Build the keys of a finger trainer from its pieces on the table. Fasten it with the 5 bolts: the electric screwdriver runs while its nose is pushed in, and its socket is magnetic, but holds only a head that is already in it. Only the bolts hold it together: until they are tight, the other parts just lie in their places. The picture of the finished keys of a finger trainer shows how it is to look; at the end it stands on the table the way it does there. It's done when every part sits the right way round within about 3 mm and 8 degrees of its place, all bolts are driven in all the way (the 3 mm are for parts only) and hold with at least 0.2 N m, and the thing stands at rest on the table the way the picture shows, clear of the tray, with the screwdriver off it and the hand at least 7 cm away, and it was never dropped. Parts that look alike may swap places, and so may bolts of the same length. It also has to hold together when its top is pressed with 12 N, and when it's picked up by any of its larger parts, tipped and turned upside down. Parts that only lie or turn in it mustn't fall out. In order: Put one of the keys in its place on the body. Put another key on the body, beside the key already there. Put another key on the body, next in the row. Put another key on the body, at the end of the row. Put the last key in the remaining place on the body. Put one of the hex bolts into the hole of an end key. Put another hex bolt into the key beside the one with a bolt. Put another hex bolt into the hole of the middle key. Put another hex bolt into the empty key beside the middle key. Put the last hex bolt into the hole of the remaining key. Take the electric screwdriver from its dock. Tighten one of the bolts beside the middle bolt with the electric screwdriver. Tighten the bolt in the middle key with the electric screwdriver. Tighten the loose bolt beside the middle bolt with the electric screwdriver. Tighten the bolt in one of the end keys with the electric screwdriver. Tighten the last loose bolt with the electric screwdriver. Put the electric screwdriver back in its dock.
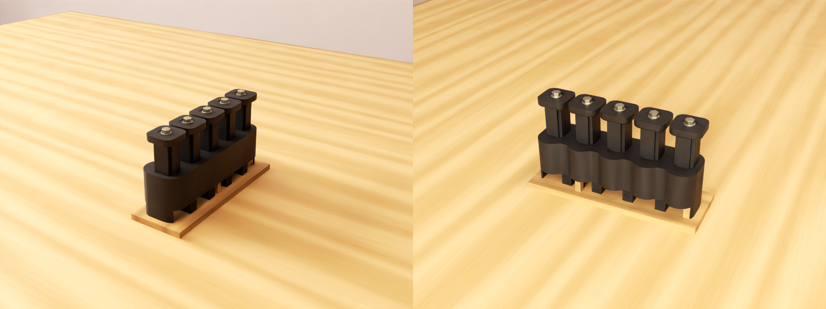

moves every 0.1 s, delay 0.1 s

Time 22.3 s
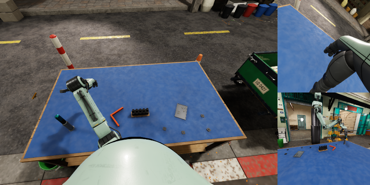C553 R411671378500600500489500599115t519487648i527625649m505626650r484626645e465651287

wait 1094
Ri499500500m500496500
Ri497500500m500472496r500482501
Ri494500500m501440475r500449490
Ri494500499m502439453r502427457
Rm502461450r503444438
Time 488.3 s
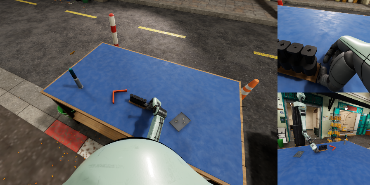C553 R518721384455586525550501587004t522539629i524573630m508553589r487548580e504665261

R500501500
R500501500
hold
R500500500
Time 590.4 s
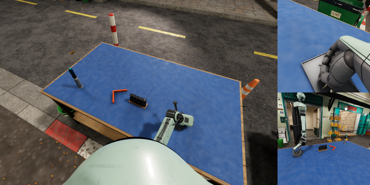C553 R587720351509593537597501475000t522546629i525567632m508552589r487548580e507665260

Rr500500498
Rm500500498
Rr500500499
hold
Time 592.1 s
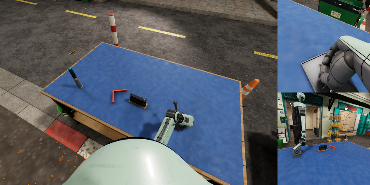C553 R587720351509593537597501475000t523545629i525567630m508552585r487549575e507665260

R499496501m500500501r500500501
R500495501
R500494500
R500494499m499500501r500500501
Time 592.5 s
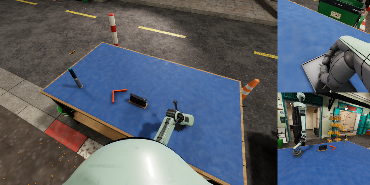C553 R587718351509593537597501475000t523545629i525567630m508552586r487549576e507665260

hold
R500499500
hold
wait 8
Rt499501500
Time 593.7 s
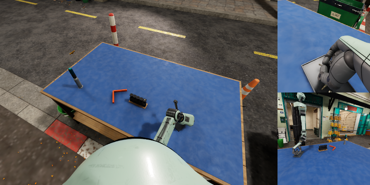C553 R587717351509593537597501475000t523545629i525567630m508552586r487549577e507665260

hold
hold
hold
hold
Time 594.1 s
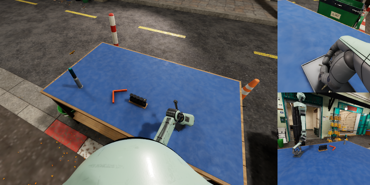C553 R587717351509593537597501475000t522545629i525567630m508552586r487549577e507665260

hold
hold
Rt501501499
hold
R500498500
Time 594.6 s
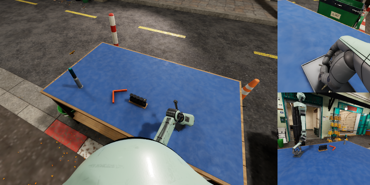C553 R587717351509593537597501475000t522545629i525567630m508552586r487549577e507665260

R500489500
R498478501499499499500
R491468504496497498500
R483464507492494497500
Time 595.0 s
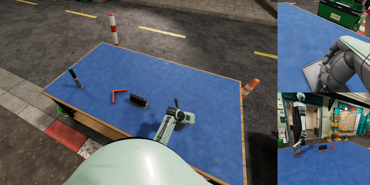C553 R586710351509593535597499476000t522545628i525567630m508552586r487549577e507665260

R478467511489491496500
R475473513487490494500
R473480515486490494500
R472485515486489494500t500501500
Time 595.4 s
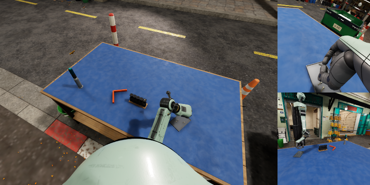C553 R576696355513597521599488490000t522545628i525567630m508552586r487549577e506665264

R472487515486489494500
R472489514486489495500
R472491514486489495500
R472492515487489494500
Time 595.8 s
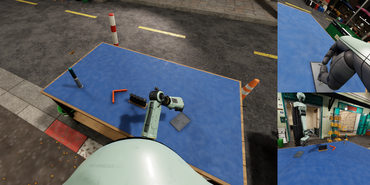C553 R563691361521598503597479511000t522545629i525567630m508552586r487549577e504663270

R472493513487490494500
R471494512486490495500
R471497513486489495500
R472497514487489494500
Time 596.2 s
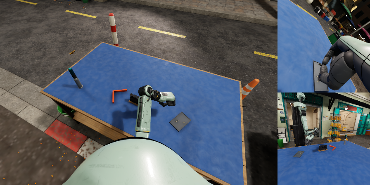C553 R551688366531594486592474531000t522545629i525567630m508552586r487549577e500661276

R471497513487490494500
R470497513486490494500
R471499513486489495500
R472501512487489495500
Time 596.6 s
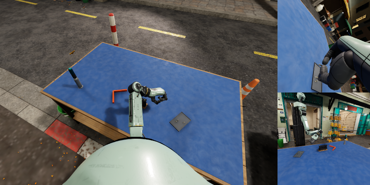C553 R538687372543586473582474551000t522545629i525567630m508552586r487549577e496659283

R472501512487489494500
R472501512487490494500
R472503512487490495500
R472504512487489495500
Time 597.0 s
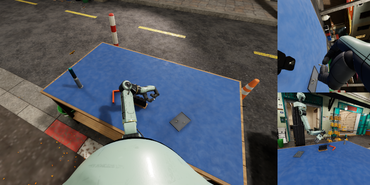C553 R525687377558573464569480570000t522545629i525567630m508552586r487549577e489655290

R472504511487489495500
R471504511487490494500
R471506512487490494500
R473507512487490495500
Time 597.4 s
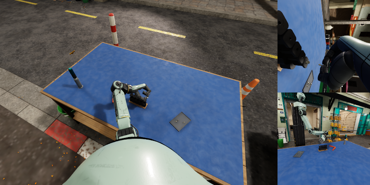C553 R514688381569561460556489582000t522545629i525567630m508552586r487549577e483653294

R478508510490492496500
R483509507492493497500
R488509504495495499500
R493508502497498500500
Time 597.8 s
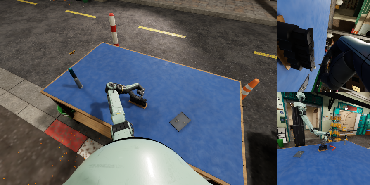C553 R505691385578549461546499589000t522545629i525567630m508552586r487549577e478648299

R497505501499499500500
hold
hold
hold
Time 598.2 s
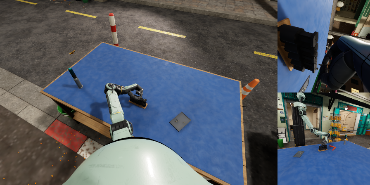C553 R504693386578549461545500590000t522545629i525567630m508552586r487549577e476647300

hold
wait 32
R500501500
R501503500
R501503500
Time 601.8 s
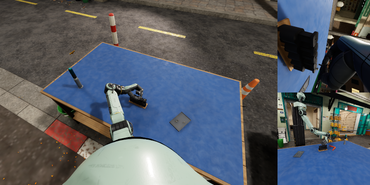C553 R504693386578549461545500590000t522545629i525567630m508552586r487549577e476647300

R500503500
R500503500
hold
R500501500
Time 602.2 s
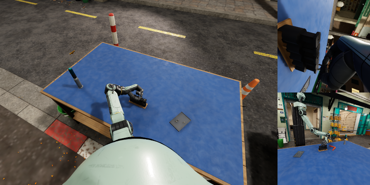C553 R504695386578549461545500590000t522545629i525567630m508552586r487549577e476647300

hold
hold
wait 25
R500501499
R500502499e500504499
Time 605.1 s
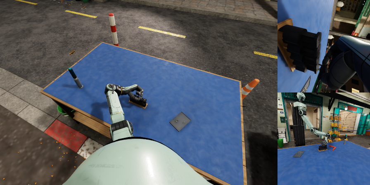C553 R504695386578549461545500590000t522545629i525567630m508552586r487549577e476647300

R500503500
hold
hold
hold
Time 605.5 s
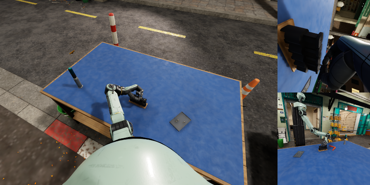C553 R504695386578549461545500590000t522545629i525567630m508552586r487549577e477647300

hold
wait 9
R500501500
Re500504500
hold
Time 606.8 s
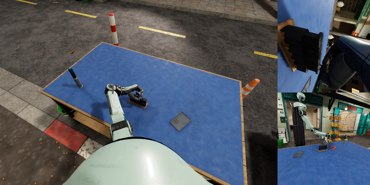C553 R504695386578549461545500590000t522545629i525567630m508552586r487549577e476647300

hold
hold
hold
hold
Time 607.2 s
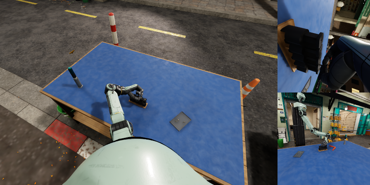C553 R504695386578549461545500590000t522545629i525567630m508552586r487549577e477647300

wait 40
R500501500
hold
Rt500501500i500499500
Rt500499500i500501500
R500500500
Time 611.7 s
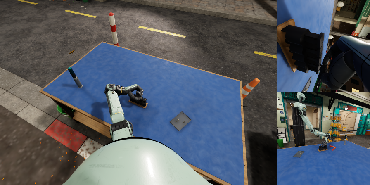C553 R504695386578549461545500590000t522545629i525567631m508552586r487549577e477647300

Rt500498500i500502500
Rt500496500i499505500m500500501r500500501
Rt500495500i499506500m500500502r500499502
Rm500500502
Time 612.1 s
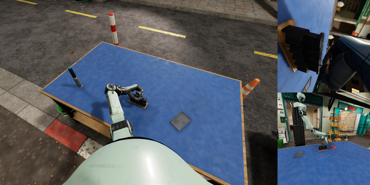C553 R504695386578549461545500590000t522542629i524571630m508552587r487549578e477647300

Rm500500502
Rt500499500r500500501
hold
hold
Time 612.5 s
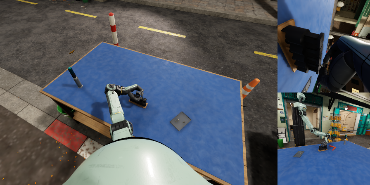C553 R504695386578549461545500590005t522539629i524574631m508552589r487548580e477647300

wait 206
R500499500
R500496500
R500493500
R500492500
R501490500
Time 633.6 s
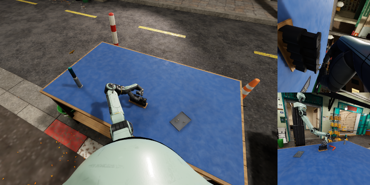C553 R504693386578549461544500590005t522539629i524574631m508552589r487548580e477647300

R501489500t500501500i500499500
R505487498500499502500
R510486494500498505500t500504499i500497499m500500499r500500499
R516487491500497508500t501507497i501494497m500500496r500500496
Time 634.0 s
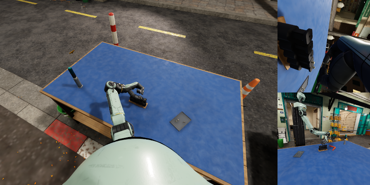C553 R506688385577551462543501590004t522540629i524574631m508552589r487548580e478649298

R522490489501496510500t501510496i502491496
R526492488501495511500m500500496r500500496
R530493486501495513500t499496502i499503502m500500503r500500503
R533494484501494515500m500500503
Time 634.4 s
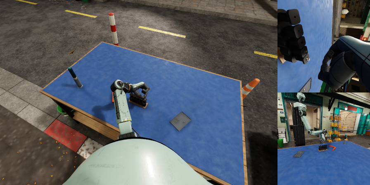C553 R515684381570564468536507593000t523549625i526566627m508552585r487548575e485656289

R535495482501493516500i499505503r500500504
R536496482502493516500m500501502
R537498482502494516500
R536500482501494516500
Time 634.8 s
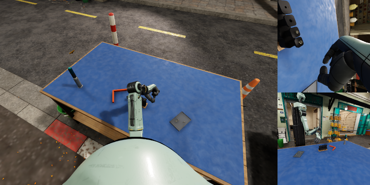C553 R530683373555580477523512597001t522542628i524571630m508552589r487548580e496661278

R536501481501493516500
R536502481501493517500
R536503482501494517500
R536504483501494516500
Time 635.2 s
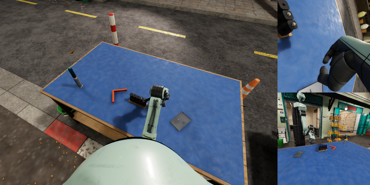C553 R546684365535592483509515598001t522542628i524571631m508553589r487548580e504663271

R535506484502493516500
R535507484502493517500
R535509483501494517500
R536511482501494517500
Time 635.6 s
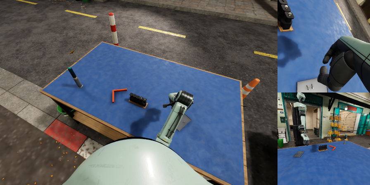C553 R561687358512599488495513599001t522542628i524571631m508553589r487548580e515662270

R536513483501493517500
R535515483501493516500
R533517484502494515500
R530518485502495513500
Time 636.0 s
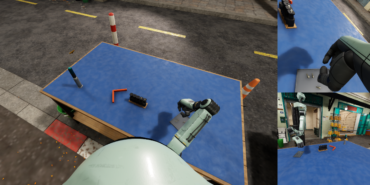C553 R575693351488599490481508598001t522542628i524571631m508553589r487548580e529658272

R526519487501496511500
R521521490500496509500
R519521492500496508500
R517522493501497507500
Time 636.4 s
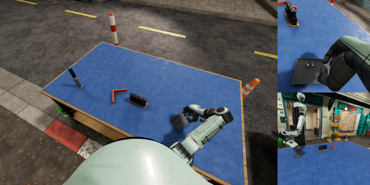C553 R585702346471595489473503596001t522542628i524571631m508553589r487548580e542651274

R513525494501498505500
R508525495500499503500
R504519497
R502511499500500500500
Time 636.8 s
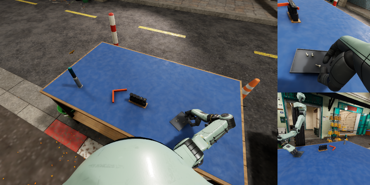C553 R590712343464593489471500596001t522542628i524571631m508553589r487548580e552644277

R500505500
hold
hold
hold
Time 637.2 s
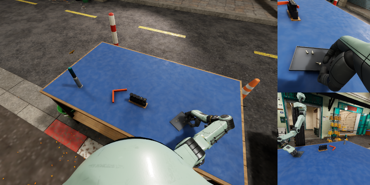C553 R590714343464593489471500596001t522542628i524571631m508553589r487548580e553643277

hold
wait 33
R497502501
R493506504
R490508505
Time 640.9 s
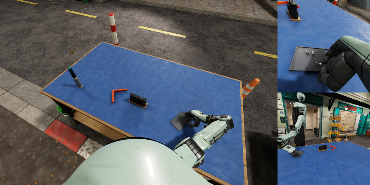C553 R590715343464593489471500596001t522542628i524571631m508553589r487548580e553643277

R491507504
R494505502
R497503501
hold
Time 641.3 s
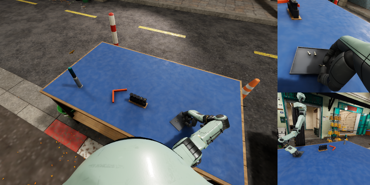C553 R586718345464593489471500596001t522542628i524571631m508553589r487548580e551645278

R500501500
R500501500
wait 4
Rt500500501
hold
Rt500499501
hold
hold
R499501501
hold
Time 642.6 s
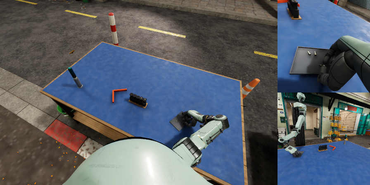C553 R586718345464593489471500596001t522542629i524571631m508553589r487548580e551645278

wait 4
Rt499499501
hold
Rt500502500i500497500
Rt500505500i500495500
hold
Rt500504500i501495500
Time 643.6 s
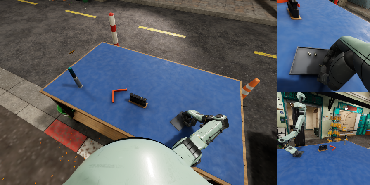C553 R586719345464593489471500596000t523544629i524569631m508553589r487548580e551645278

Rt499499499i500499499
Rm500500498r500500499
Rt500499499r500500498
Rt500501500m500500498
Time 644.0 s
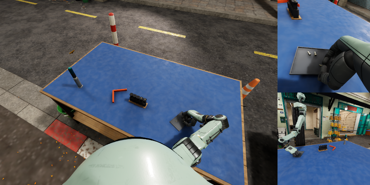C553 R586719345464593489471500596000t522545628i525567631m508553589r487548579e551645278

Rm500500498r500500498
hold
Ri500499500
hold
